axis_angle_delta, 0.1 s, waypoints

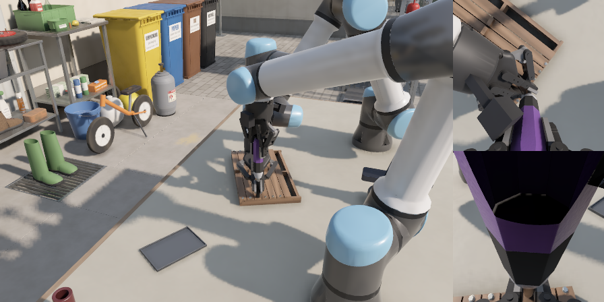R 357 123 828, -29 71 -64, 93 37 -1, 10. L 356 133 957, 0 0 -100, -89 46 0, 27. Camera 72 1046 1454, 34 -82 -47, -93 -38 -2

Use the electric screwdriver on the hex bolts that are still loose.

right position: 0.0 0.0 0.0; rotation: 0.27 -0.96 -0.06 0.5; gripper: 0.0
left position: 0.0 0.0 -0.1; rotation: 0.57 -0.52 0.63 0.1; gripper: 1.7
